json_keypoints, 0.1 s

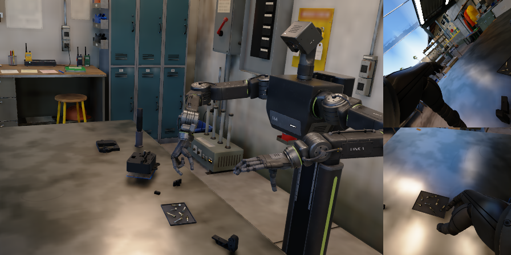R 569 -12 141, -25 56 -79, 86 -24 -44, 21, tips 12 16 105, 13 62 105, 5 37 63, -8 34 55, -18 33 50. L 543 372 257, 39 -16 -90, -84 34 -43, 81, tips 12 28 93, 18 -106 93, 3 -106 95, -10 -106 92, -25 -102 73. Base. Camera 1172 1163 699, -45 -85 -28, -89 45 6
{"right": {"points": [598.8, -79.5, 235.9, 551.1, -7.3, 150.3, 586.6, -17.1, 132.1], "thumb": [12.3, 15.9, 104.6], "index": [12.8, 62.5, 105.4], "middle": [5.0, 36.7, 62.5], "ring": [-8.4, 33.9, 55.3], "little": [-18.3, 32.8, 50.0]}, "left": {"points": [495.7, 391.2, 365.8, 500.8, 388.8, 235.8, 585.3, 354.9, 278.7], "thumb": [12.2, 27.5, 92.9], "index": [17.8, -106.1, 93.2], "middle": [3.3, -106.3, 94.8], "ring": [-10.4, -106.5, 91.8], "little": [-24.8, -102.3, 73.5]}, "base": [0.0, 0.0, 0.000]}

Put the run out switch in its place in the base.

{"right": {"points": [606.3, -92.6, 225.7, 569.8, -30.6, 127.5, 604.1, -47.4, 112.6], "thumb": [12.4, 16.0, 104.6], "index": [12.4, 62.9, 105.3], "middle": [4.9, 36.8, 62.6], "little": [-18.1, 32.8, 50.1]}, "left": {"points": [495.8, 390.9, 365.9, 500.8, 388.6, 235.9, 585.3, 354.7, 278.7], "thumb": [12.1, 27.7, 92.8], "index": [17.7, -105.7, 93.8], "middle": [2.9, -106.9, 94.3], "ring": [-10.4, -106.6, 91.7], "little": [-24.5, -102.8, 73.2]}}
